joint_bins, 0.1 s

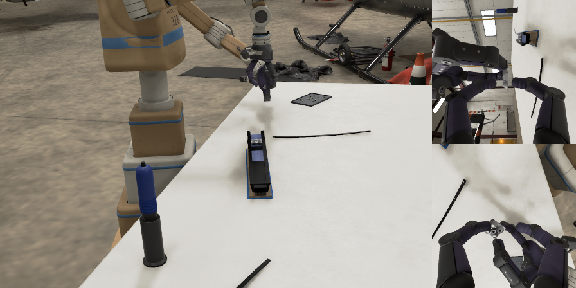R joints 106 10 -114 98 -67 11 49, 378 -129 131, 0 -1 -100, -62 78 0, 40, tips 0 -29 131, 0 28 131. L joints 47 8 -78 60 -15 37 38, 398 -132 138, 0 -100 0, 0 0 -100, 24, tips 0 21 130, 0 -20 131. Torso joints 493. Base. Camera 228 -1688 558, -1 93 -37, 100 -1 -6

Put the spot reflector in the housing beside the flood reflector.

128 128 128 128 128 128 128 80 128 128 128 128 128 128 128 125 128 125 128 128 128 48 128 128 128 128 128 128 128 128 128 128
